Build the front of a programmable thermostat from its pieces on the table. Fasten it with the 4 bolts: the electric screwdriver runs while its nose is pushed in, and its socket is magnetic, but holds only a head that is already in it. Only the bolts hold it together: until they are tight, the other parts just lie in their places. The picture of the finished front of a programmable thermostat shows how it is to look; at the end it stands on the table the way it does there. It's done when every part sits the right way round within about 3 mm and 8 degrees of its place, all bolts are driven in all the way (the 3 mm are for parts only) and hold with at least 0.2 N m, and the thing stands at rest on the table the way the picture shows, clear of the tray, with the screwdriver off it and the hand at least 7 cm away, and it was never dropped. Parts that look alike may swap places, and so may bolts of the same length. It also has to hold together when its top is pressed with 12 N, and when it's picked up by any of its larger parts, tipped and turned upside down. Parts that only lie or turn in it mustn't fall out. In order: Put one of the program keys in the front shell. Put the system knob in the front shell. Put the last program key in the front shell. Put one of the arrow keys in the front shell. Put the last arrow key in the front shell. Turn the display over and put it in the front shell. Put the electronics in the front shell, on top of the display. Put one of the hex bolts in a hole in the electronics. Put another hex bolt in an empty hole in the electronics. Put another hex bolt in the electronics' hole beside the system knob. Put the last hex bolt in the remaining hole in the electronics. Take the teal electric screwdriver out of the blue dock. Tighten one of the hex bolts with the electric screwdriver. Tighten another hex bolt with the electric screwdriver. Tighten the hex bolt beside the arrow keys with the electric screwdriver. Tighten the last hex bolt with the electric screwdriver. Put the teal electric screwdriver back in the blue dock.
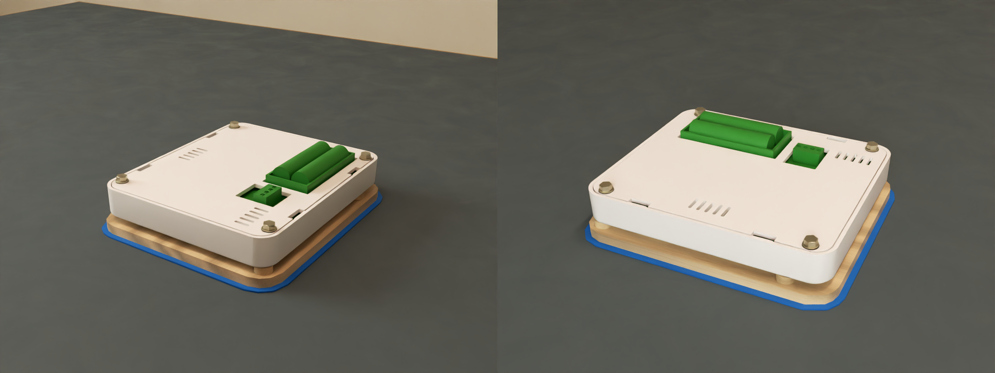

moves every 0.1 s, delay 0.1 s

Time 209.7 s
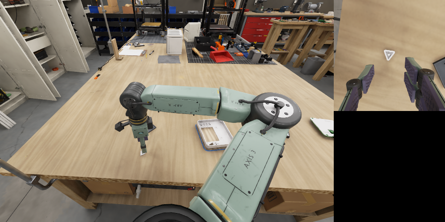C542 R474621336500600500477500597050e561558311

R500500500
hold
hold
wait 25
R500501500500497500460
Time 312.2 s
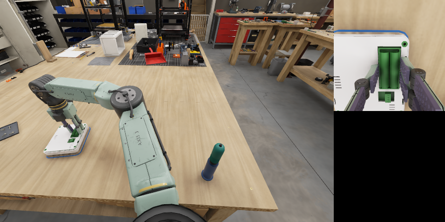C542 R386628362501600500599499512033e471566332

hold
R500500500
hold
R499501499
R500502499
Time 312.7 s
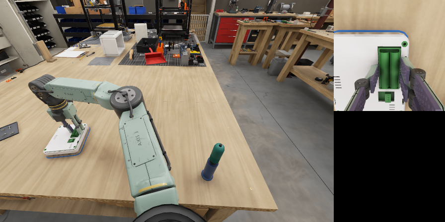C541 R386628362501600500599499512033e471566332

R500503499
hold
hold
R500500500500500500500
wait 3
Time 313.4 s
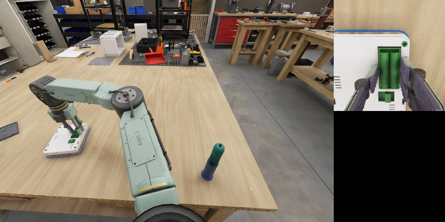C542 R386629361500600500599500512033e471567332

R500500500500500500514
R500500500500500500509
hold
hold
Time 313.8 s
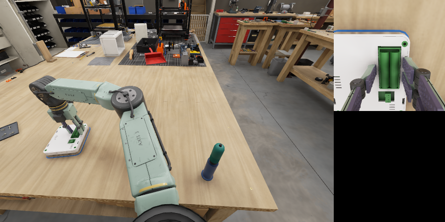C541 R386629361500600500599500512042e471567333

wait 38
R500500500500500500527
R503493502500498500500
R508483505500496500500
R520481513500491500500
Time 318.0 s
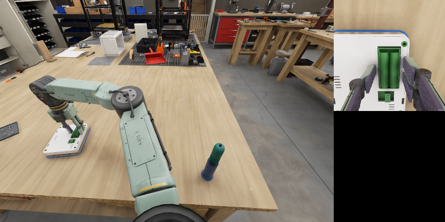C542 R386628362500600500599500513049e472566332

R533489521500485500500
R542496528500480500500
R543498530500479500500
R545499530499479500500
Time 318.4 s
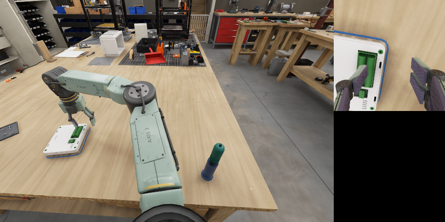C542 R398623370500600501595500533069e482564335

R545500529499479500500
R547500531500479499500
R545500530500479499500
R544500530500479500500
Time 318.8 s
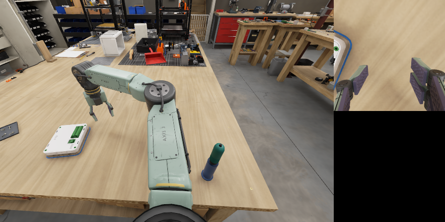C542 R418622383499600500580500560069e496564337

R546499531500480500500
R537499524500483500500
R528500518500487499500
R515501510500492499500
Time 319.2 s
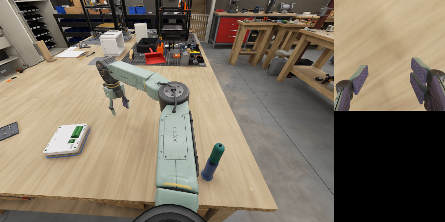C542 R436622395499600500559501580069e506565337

hold
hold
hold
hold
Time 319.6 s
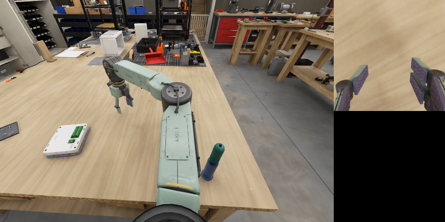C542 R440622398499600500554500584069e507566337

hold
B500501500
B499504500
B498507500
B498510500
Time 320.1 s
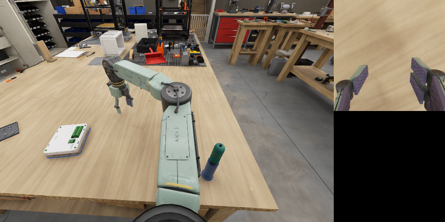C542 R440622398500600500554500584069e507566337

B497513500
B496516500
B495519500
B495522500
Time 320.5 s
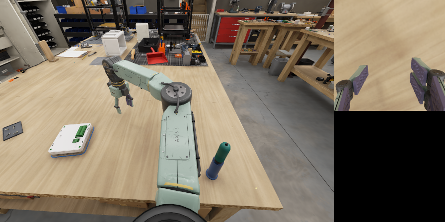C542 R440622397500600500554500584069e507566337

B494524500
B494527501
B493529501
B493531500
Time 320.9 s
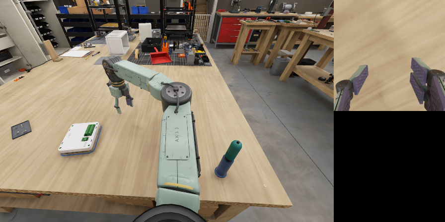C542 R440622398500600500554500584069e507566337

B492534500
B492536500
B491539500
B490540500
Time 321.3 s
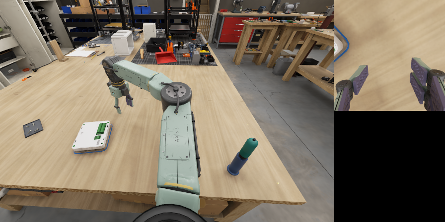C542 R440622397500600500554500584069e507566337

B490541501
B490542501
B490544500
B489545500
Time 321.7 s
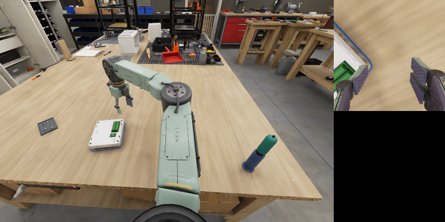C541 R440622398500600500554500584069e507566337

B489545500
B489545501
B489545501
B489547500
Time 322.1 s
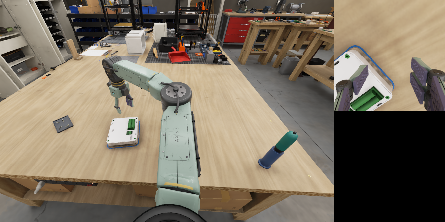C541 R440622398500600500554500584069e507566337

B489547500
B489546500
B489545501
B489545500
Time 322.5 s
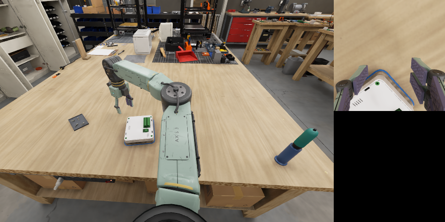C542 R440622397500600500554500584069e507566337

B490545500
B490544500
B490542501
B490540501
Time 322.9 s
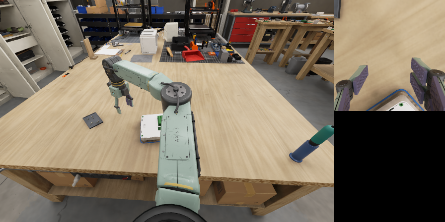C542 R440622397500600500554500584069e507566337

B491539500
B492537500
B492534500
B492532500
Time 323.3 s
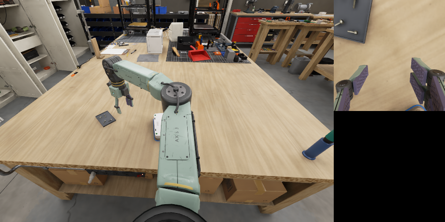C541 R440622398500600500554500584069e507566337

B493530500
B494527501
B494525501
B494522500
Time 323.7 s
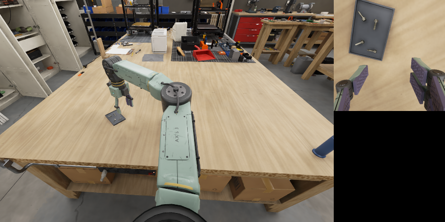C542 R440622397500600500554500584069e507566337

B495520500
B496517500
B497513500
B498511500
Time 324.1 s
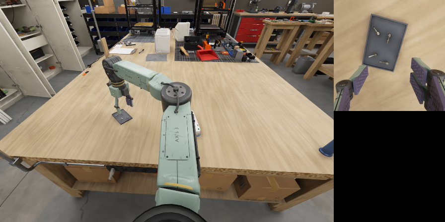C541 R440622398500600500554500584069e507566337

B498508500
hold
hold
hold
